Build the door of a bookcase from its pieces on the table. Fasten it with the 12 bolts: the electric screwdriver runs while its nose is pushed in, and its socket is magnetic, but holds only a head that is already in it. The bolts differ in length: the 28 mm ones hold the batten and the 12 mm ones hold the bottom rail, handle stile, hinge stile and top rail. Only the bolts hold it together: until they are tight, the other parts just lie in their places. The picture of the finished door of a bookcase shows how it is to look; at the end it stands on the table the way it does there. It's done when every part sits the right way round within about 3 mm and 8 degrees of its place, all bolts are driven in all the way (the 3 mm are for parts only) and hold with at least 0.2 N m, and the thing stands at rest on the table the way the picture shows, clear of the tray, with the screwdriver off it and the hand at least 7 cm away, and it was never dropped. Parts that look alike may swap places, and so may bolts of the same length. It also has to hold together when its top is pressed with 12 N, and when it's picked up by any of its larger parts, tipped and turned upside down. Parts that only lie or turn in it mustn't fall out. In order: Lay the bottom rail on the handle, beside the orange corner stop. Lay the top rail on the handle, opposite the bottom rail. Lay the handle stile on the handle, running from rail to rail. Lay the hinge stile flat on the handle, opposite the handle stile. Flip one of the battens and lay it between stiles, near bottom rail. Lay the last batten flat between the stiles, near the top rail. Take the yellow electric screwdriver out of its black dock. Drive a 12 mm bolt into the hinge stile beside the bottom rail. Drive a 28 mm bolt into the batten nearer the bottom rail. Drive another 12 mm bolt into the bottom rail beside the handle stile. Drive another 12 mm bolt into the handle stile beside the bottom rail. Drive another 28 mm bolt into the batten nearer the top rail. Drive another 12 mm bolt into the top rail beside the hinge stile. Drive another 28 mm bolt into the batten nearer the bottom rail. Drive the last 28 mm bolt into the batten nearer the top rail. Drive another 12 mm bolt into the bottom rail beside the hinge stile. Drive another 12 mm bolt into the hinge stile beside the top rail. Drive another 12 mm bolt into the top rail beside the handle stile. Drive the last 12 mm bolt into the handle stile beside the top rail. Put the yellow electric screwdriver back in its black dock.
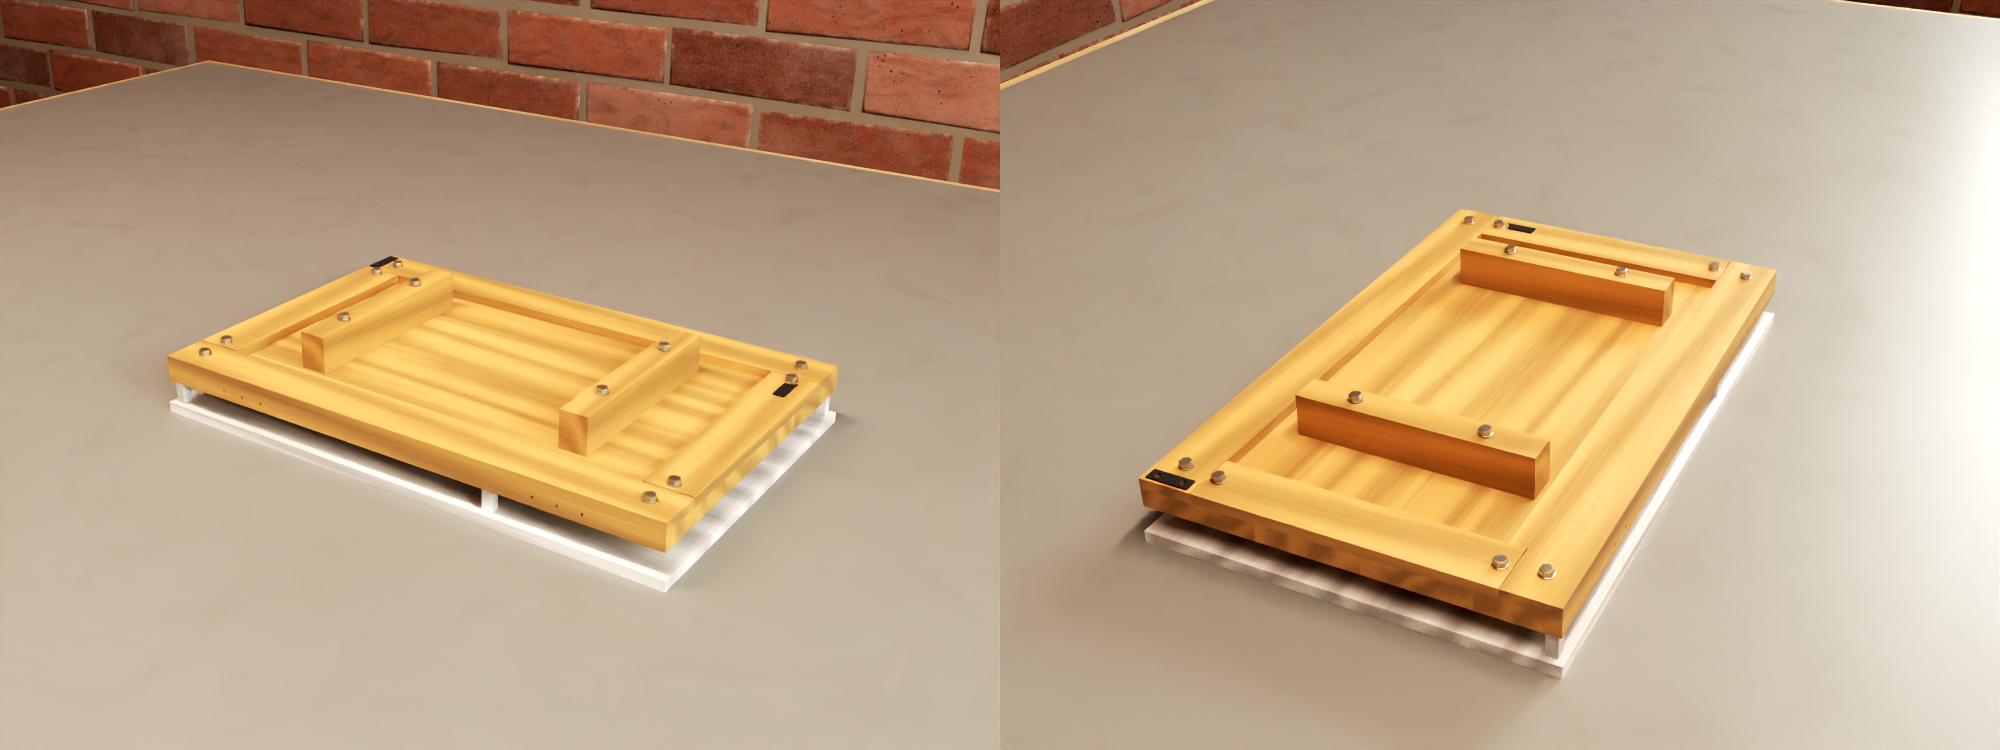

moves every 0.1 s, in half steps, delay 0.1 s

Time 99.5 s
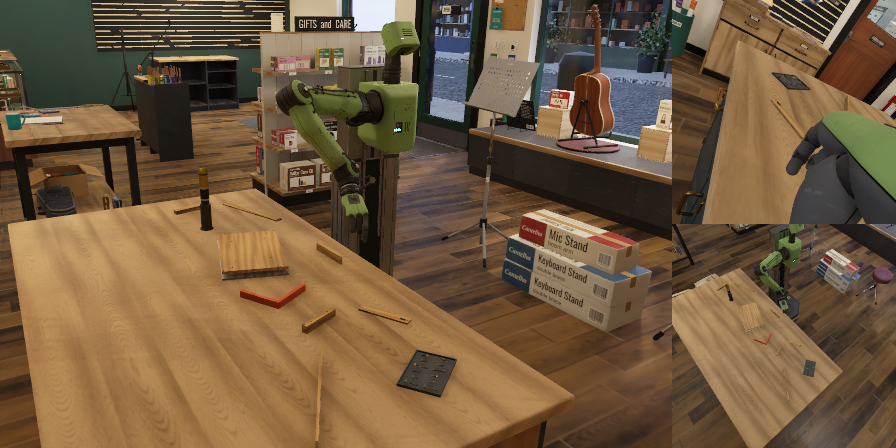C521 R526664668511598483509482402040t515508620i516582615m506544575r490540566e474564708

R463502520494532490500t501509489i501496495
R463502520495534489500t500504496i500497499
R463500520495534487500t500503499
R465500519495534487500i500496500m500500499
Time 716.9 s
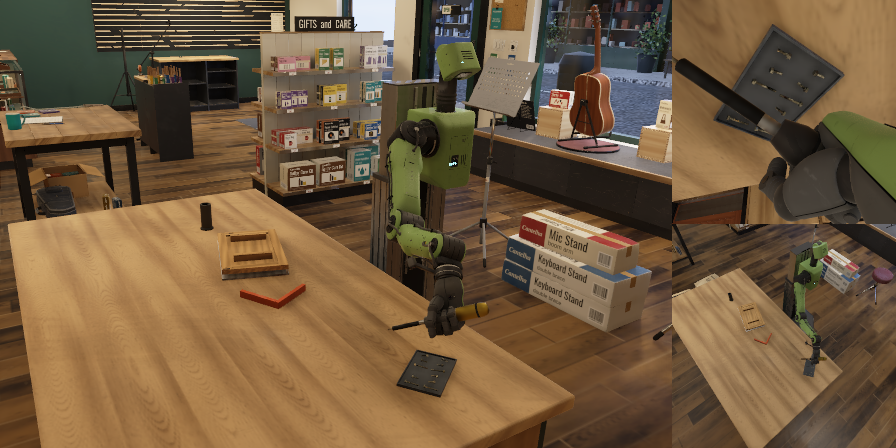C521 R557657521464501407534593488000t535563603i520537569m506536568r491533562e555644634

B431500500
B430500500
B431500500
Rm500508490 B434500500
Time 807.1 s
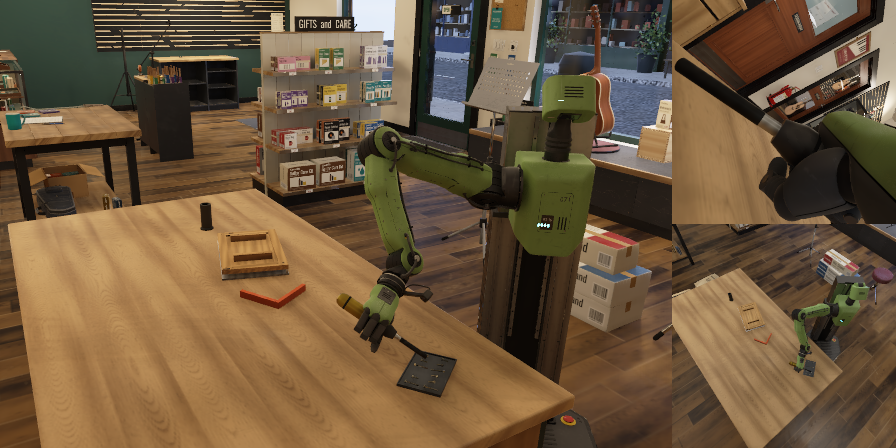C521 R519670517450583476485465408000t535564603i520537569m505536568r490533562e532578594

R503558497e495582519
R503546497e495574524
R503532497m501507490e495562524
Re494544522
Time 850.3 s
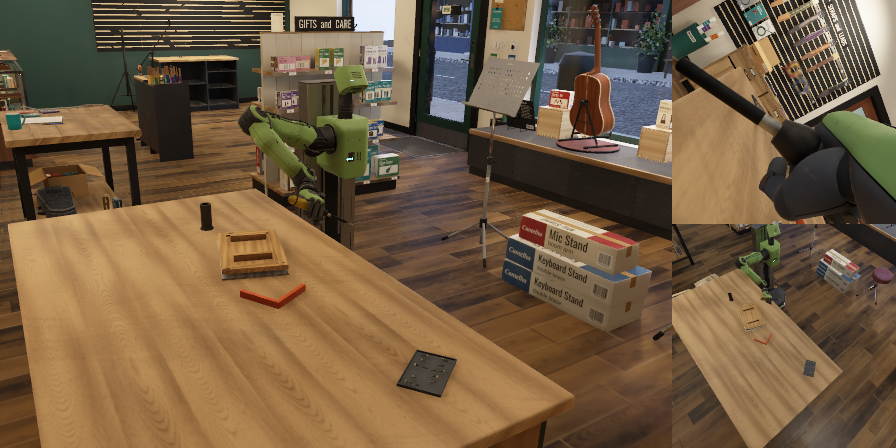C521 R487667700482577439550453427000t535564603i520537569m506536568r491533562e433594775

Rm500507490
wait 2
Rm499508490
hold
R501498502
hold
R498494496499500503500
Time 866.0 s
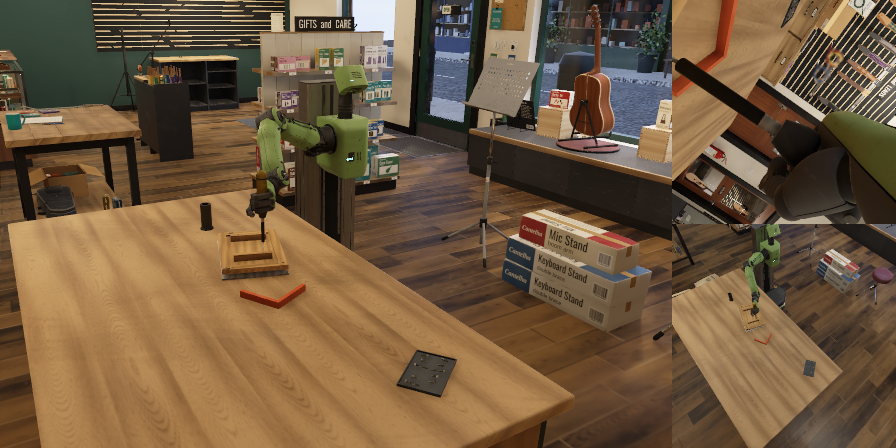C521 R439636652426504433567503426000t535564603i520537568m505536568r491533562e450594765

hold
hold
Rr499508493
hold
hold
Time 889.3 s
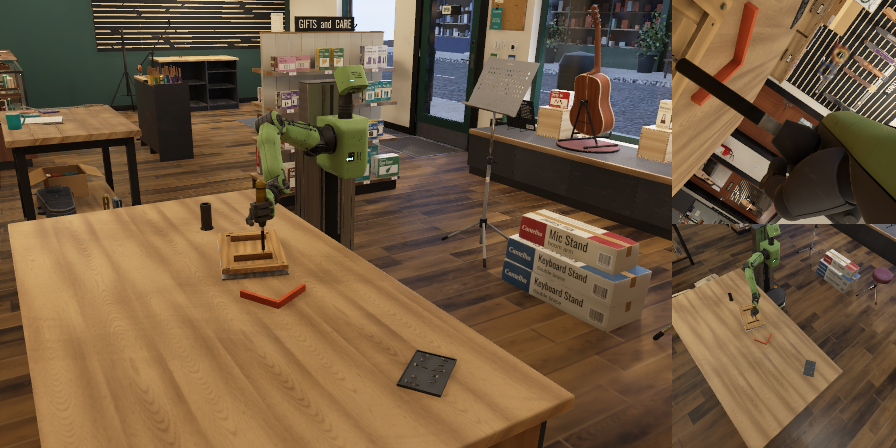C521 R438644655424505435565503424000t535564603i520537569m506536568r491533562e449597764

hold
hold
hold
Rm500507490
hold
hold
hold
Rm499508490
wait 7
Rm500508491
hold
hold
hold
hold
Rm501508490
hold
hold
hold
Ri501509488
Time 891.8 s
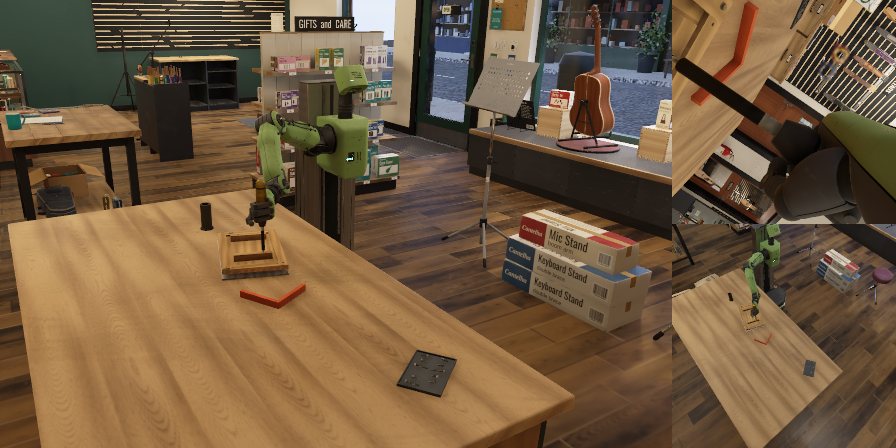C521 R438644655424505435565503424000t535564603i520537569m506536568r491533562e449597764

hold
hold
Rm500507490
hold
hold
hold
Rm499508490
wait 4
R502502499
hold
R504506498501500502500m500508490
R503508497
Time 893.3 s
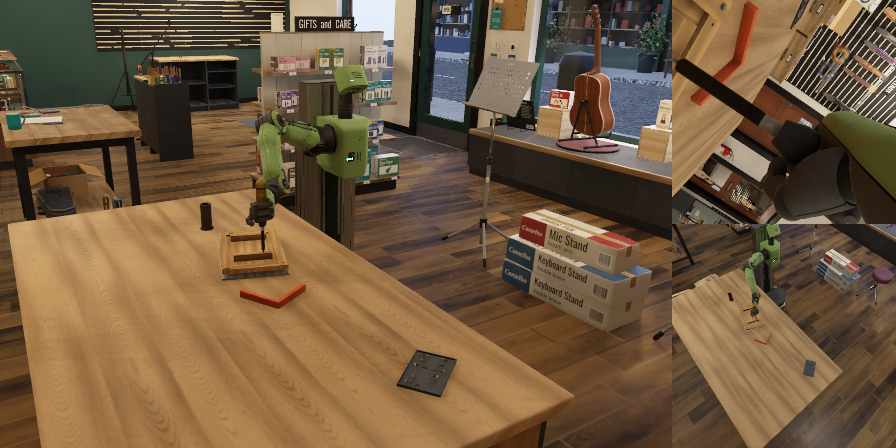C521 R438644655424505435565503424000t535564603i520537569m505536568r491533562e449597764

hold
R501506497m501508491
R501506497
hold
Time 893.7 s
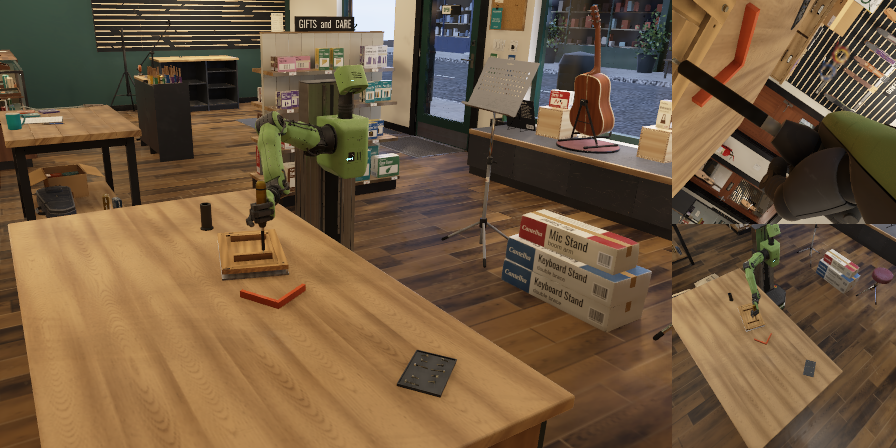C521 R438644655424505435565503424000t535564603i520537569m505536568r491533562e450597763

R504506498
hold
R504506498
hold
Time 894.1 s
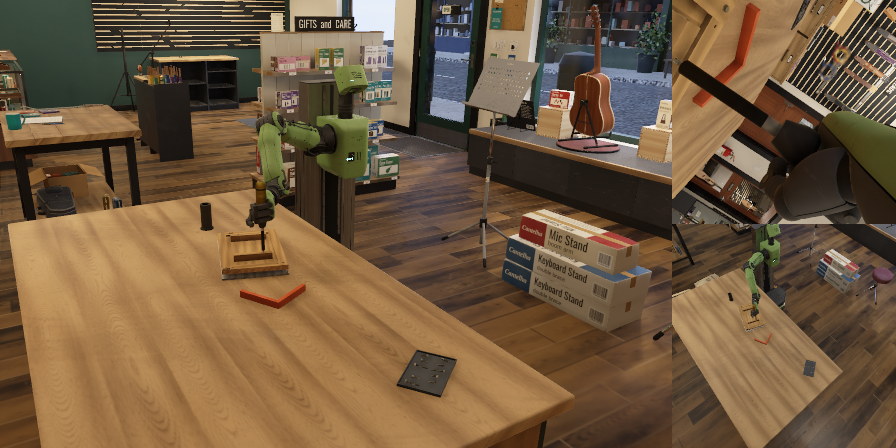C521 R438645655424505435565503424000t535564603i520537569m506536568r491533562e450597763

R504506498
hold
R504508498
Rm500507490
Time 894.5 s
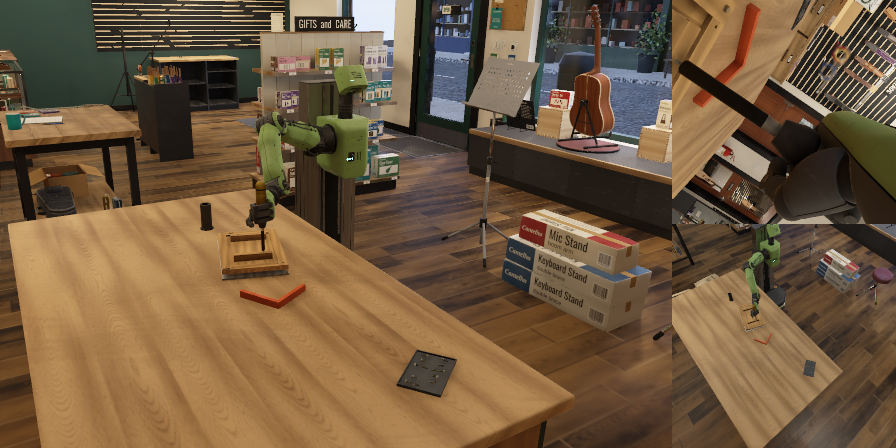C521 R438645655424505435565503424000t535564603i520537569m506536568r491533562e450597763

hold
hold
hold
Rr500509494
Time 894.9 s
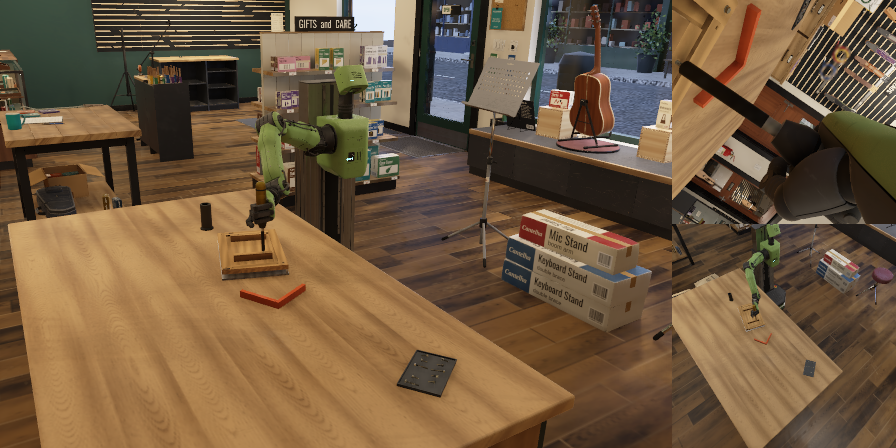C521 R438645655424505435565503424000t535564603i520537569m506536568r491533562e450597763

hold
R503506497
hold
R504506498
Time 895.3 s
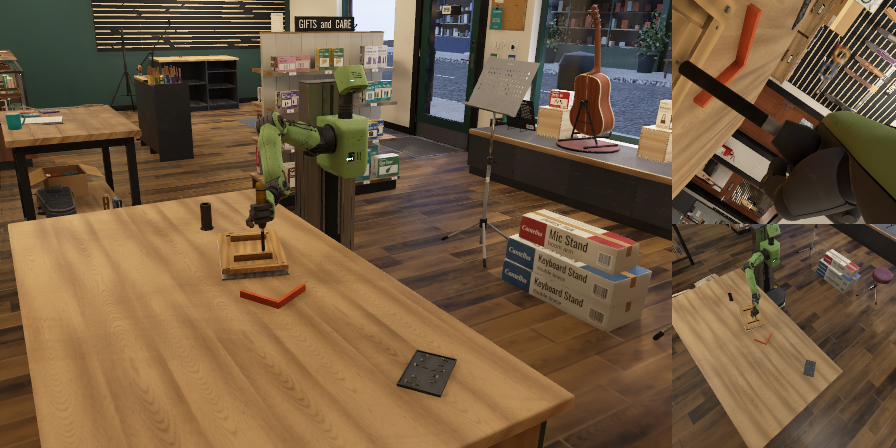C521 R438645655424505435565503424000t535564603i520537569m506536568r491534562e450598763

Rr499508493
Ri502509488
Rm499508490
hold
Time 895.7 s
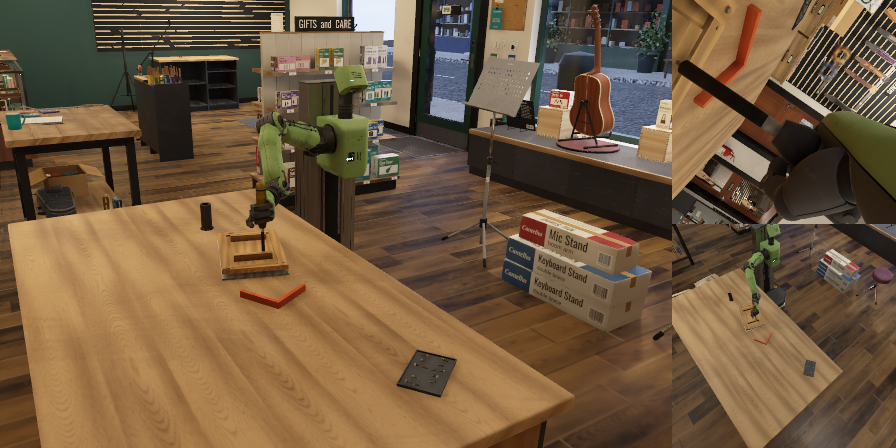C521 R438645655424505435565503424000t535564603i520537569m506536568r491533562e450598763

hold
hold
hold
Rm500508490
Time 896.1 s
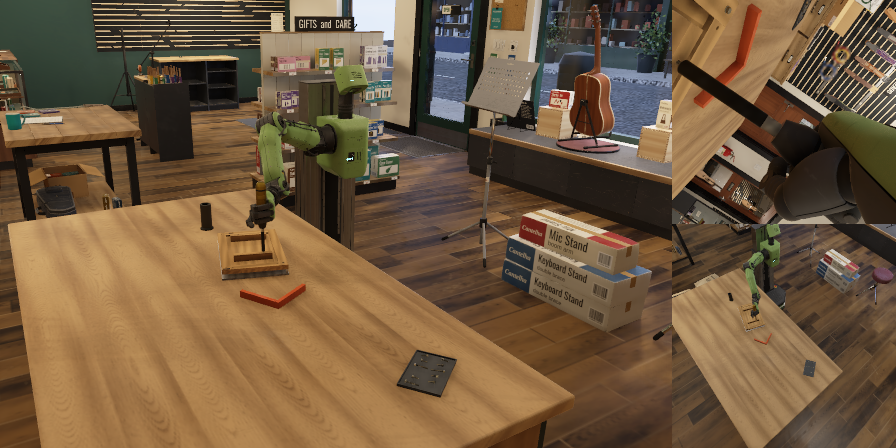C521 R438645655424505435565503424000t535564603i520537569m505536568r491533562e450598763

hold
Ri501509488
Rr499508493
Rm501508490
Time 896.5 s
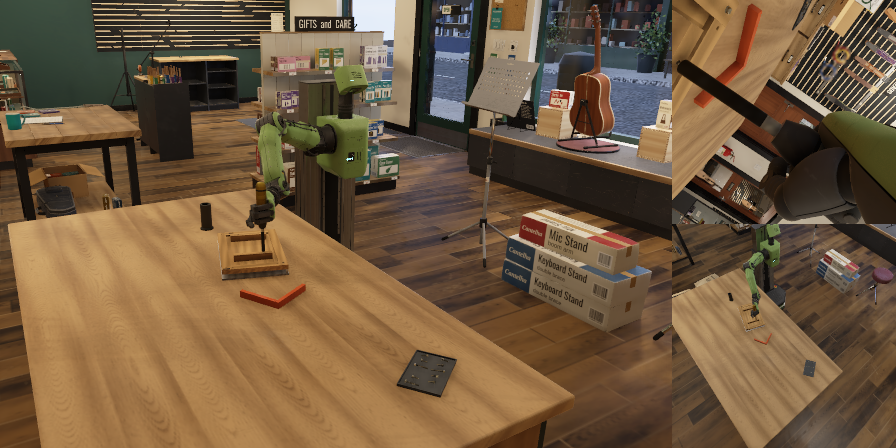C521 R438645655424505435565503424000t535564603i520537569m505536568r491533562e450598763

hold
hold
hold
hold
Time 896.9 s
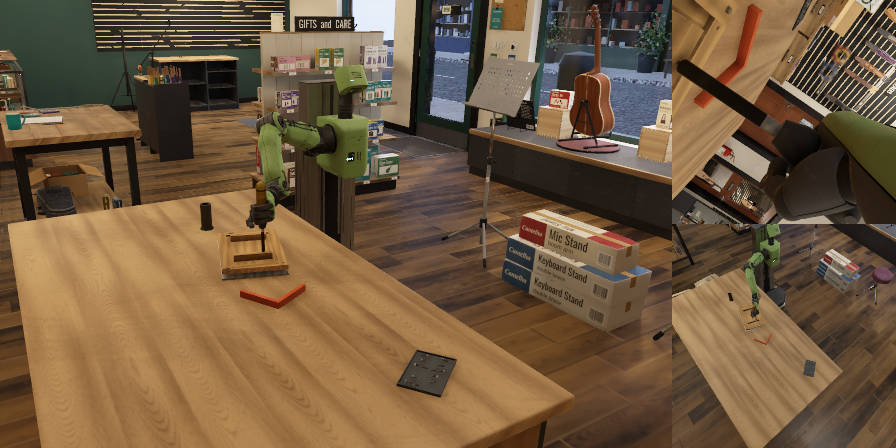C521 R438645655424505435565503424000t535564603i520537569m506536568r490533562e450598763

hold
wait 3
Rr500508492
hold
Rm500508491
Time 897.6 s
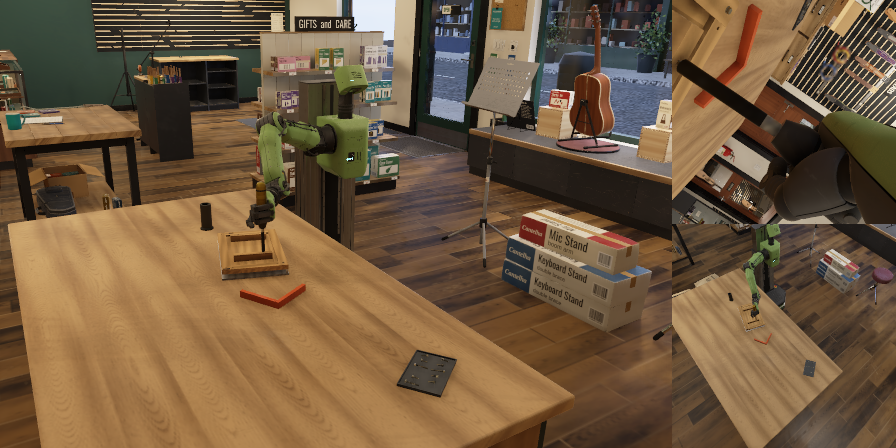C521 R438645655424505435565503424000t535564603i520537569m506536568r491533562e450598763

hold
hold
hold
hold
Rr499508493
hold
hold
hold
hold
Rm499508490
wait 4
Rm500508490
hold
Rr500509494
Rm501508490
hold
hold
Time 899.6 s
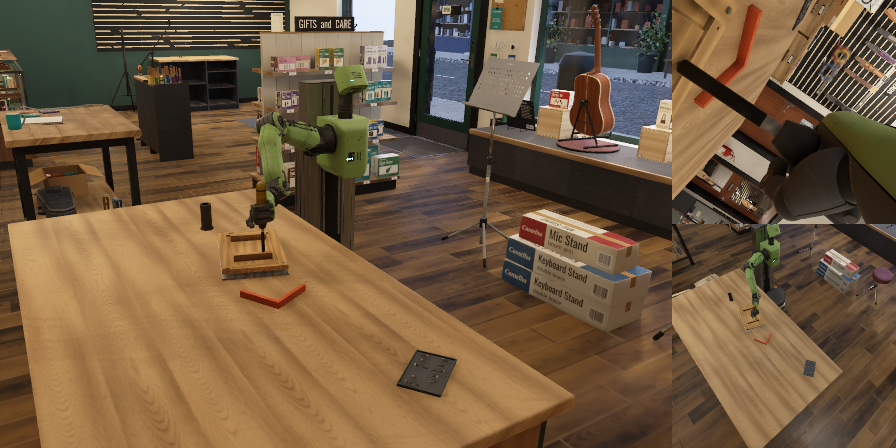C521 R438645655424505435565503424000t535564603i520537569m505536568r491533562e450598763

hold
hold
Rr499508493
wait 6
Rm500508490
hold
hold
hold
R502506499
hold
hold
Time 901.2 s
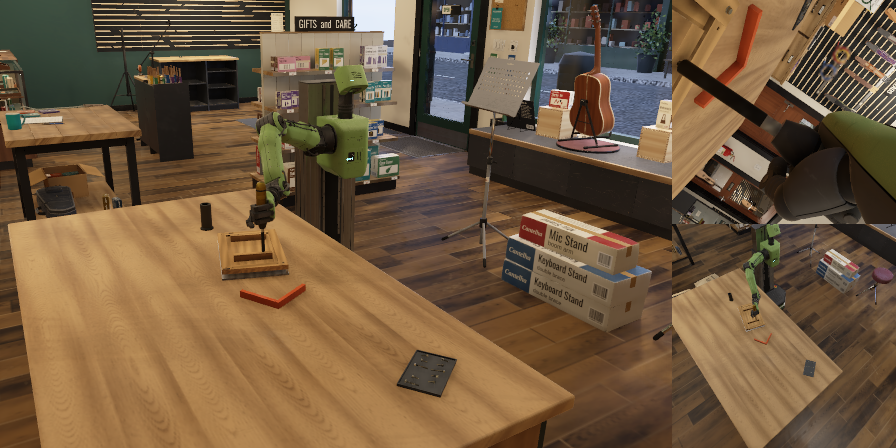C521 R438645655424505435565503424000t535564603i520537569m506536568r491533562e450598763

Ri502509488r500508492
hold
hold
Rm499508490
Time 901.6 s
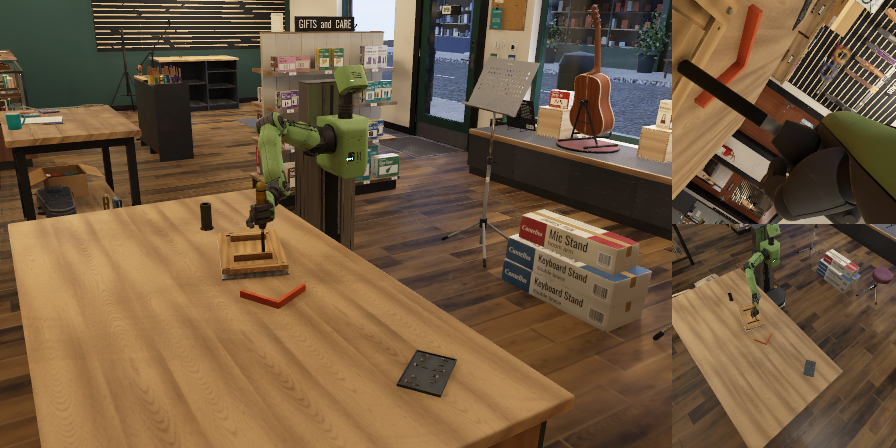C521 R438645655424505435565503424000t535564603i520537568m506536568r491533562e450598763

R504506498
hold
Rr499508493
R501506497
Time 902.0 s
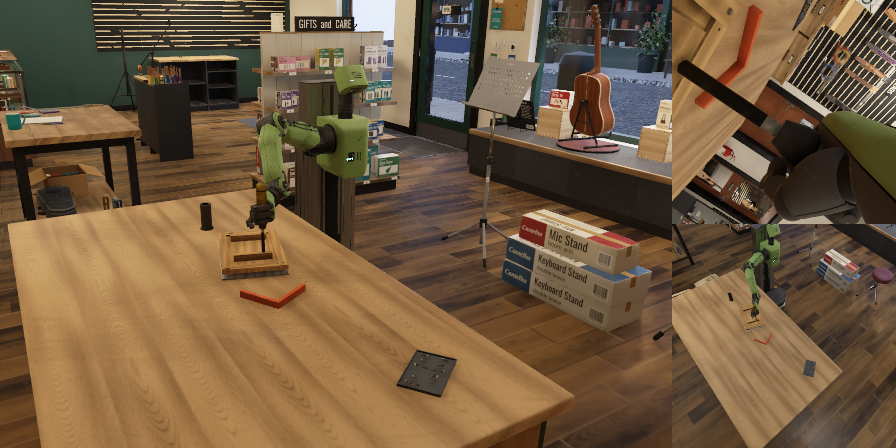C521 R438646655424505435565503424000t535564603i520537568m505536568r491533562e450598763

Rm500508490
hold
R502506499
hold
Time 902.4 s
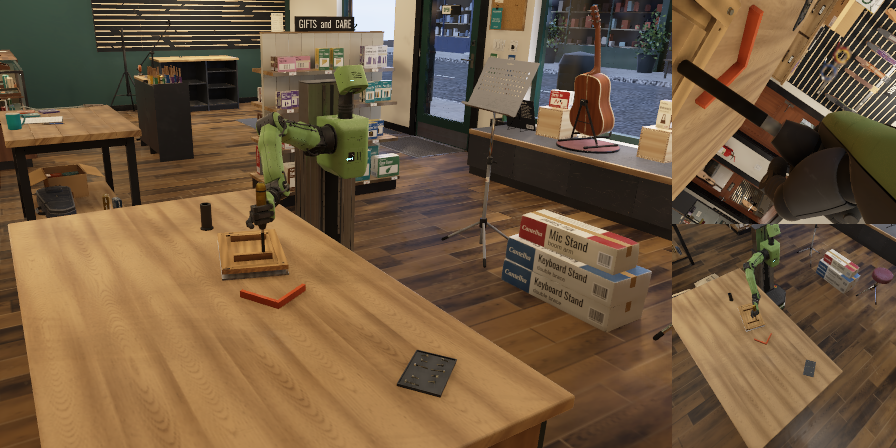C521 R438646655424505435565503424000t535564603i520537568m505536568r491533562e450598763

hold
R504506498i501509489m501508490
hold
hold
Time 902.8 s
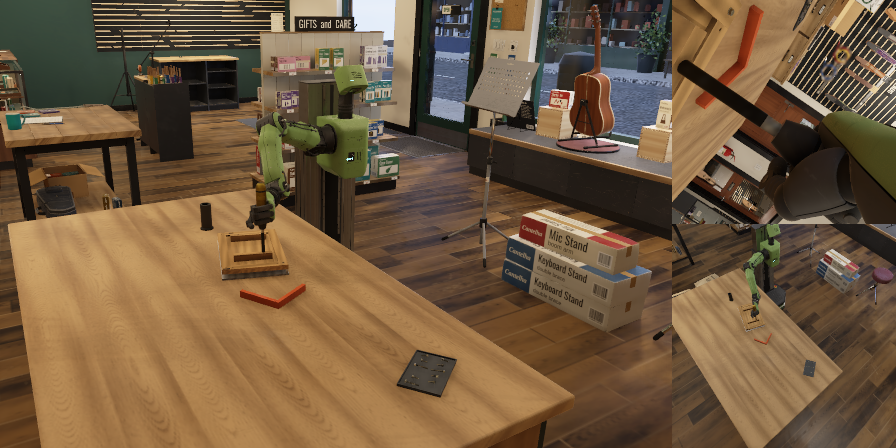C521 R438646655424505435565503424000t535564603i520537569m506536568r491533562e450598763

R501506497
R501508497i501509488
Rm500507490
hold
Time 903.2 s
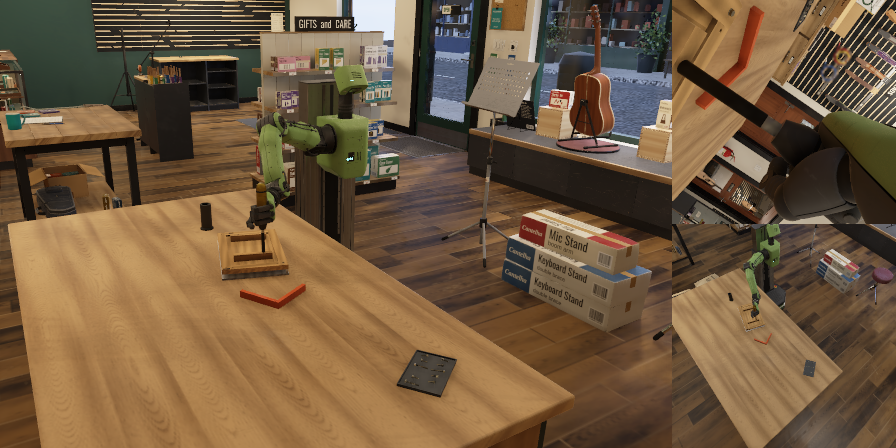C521 R439646654424505435565504424000t535564603i520538569m506536569r491534562e451598763

hold
hold
hold
R500508500
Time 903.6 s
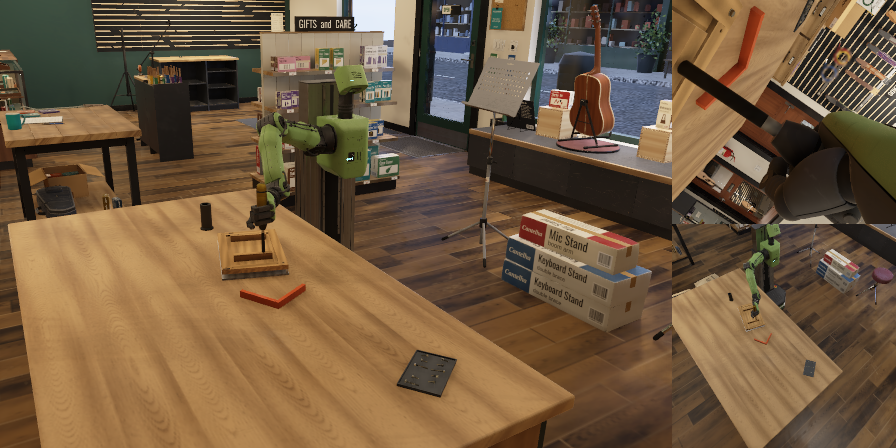C521 R439646654424505435565504424000t535564603i520537569m506536569r491533562e451598763

hold
hold
R502508499
R502510499
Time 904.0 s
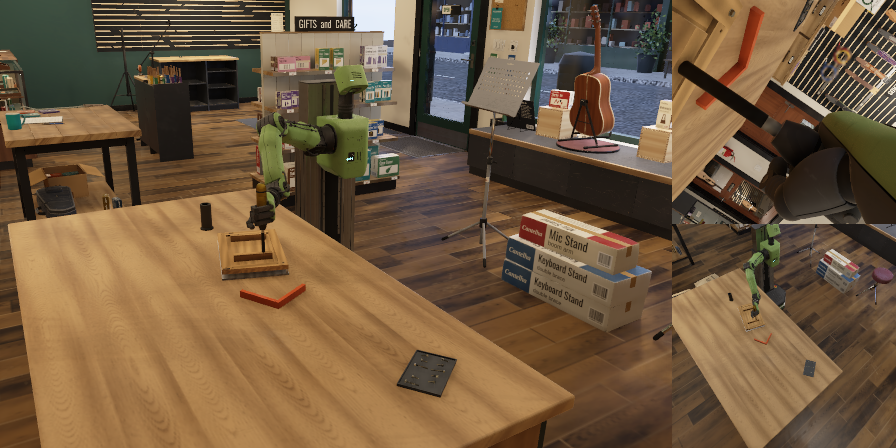C521 R438646655424505435565504424000t535564603i520537569m506536569r491533562e451598763

hold
Rm500507489
hold
hold
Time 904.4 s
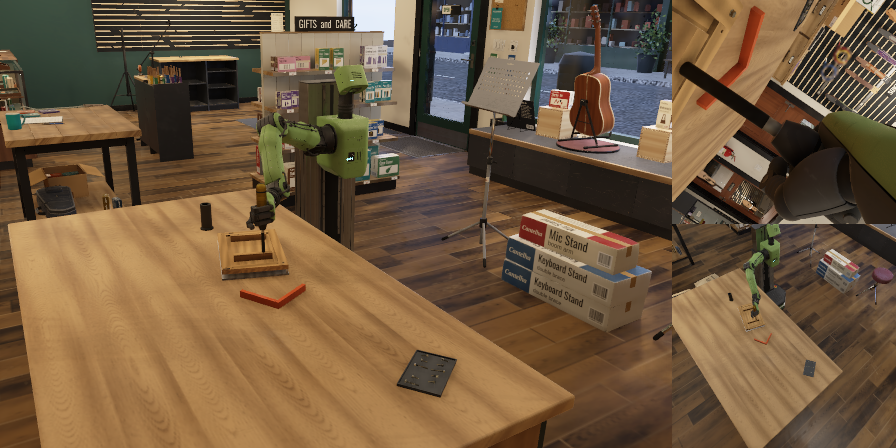C521 R438646655424505435565503424000t535564603i520537569m505536568r491533562e451598763

Ri502509487
hold
hold
hold
hold
Rm500508490
hold
hold
hold
Ri501509488
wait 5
R502504499m500508491
R502500499
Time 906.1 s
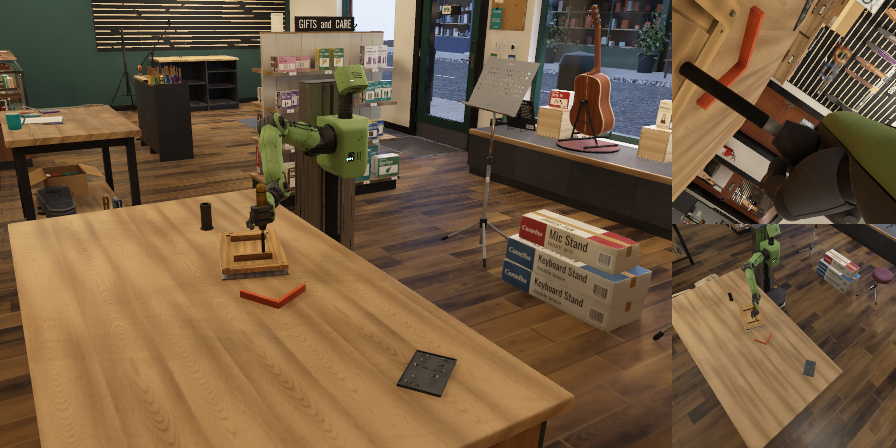C521 R438646655424505435565503424000t535564603i520537569m505536568r491533562e451598763

R503498501
R498500501501500497500
R487504499501502487500
R476510499504502477500
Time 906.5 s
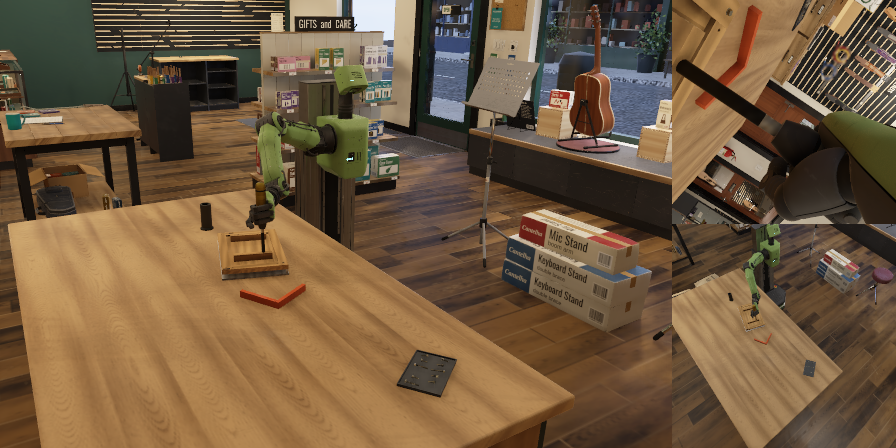C521 R438646655424507435565502424000t535564603i520537569m505536568r491533562e450598763

R471514499504502472500
R473514498504502472500
R475514497505502474500
R477514496505502476500
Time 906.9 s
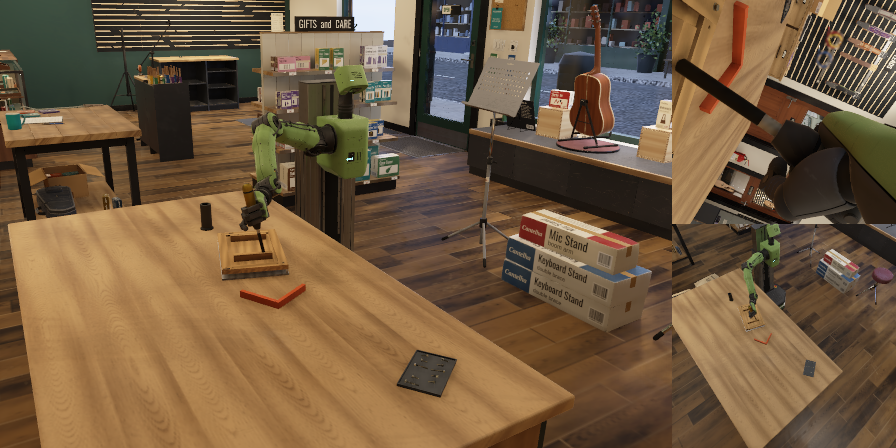C521 R432649654426523437563491423000t535564603i520537569m505536568r491533562e446599765

R478516498504504477500i502509488
R480516499504504479500
R482514499505502481500
R488508498504502483500
